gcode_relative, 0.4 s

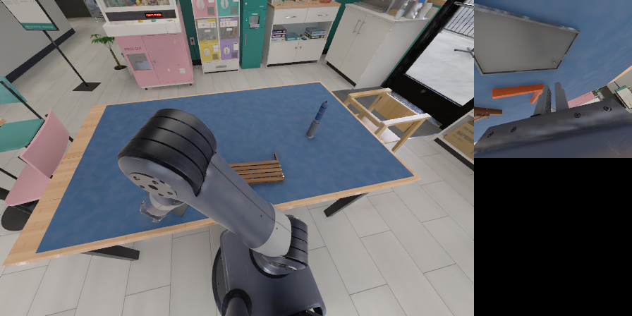R 383 366 65, 70 12 -71, 0 99 17, 11. Base. Camera 13 139 687, 59 -12 -80, -20 -98 0

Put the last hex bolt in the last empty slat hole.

G91 G1 X-0.3 Y18.8 Z-32.1 A-8.8 B-1.4 C10.6 S11.1
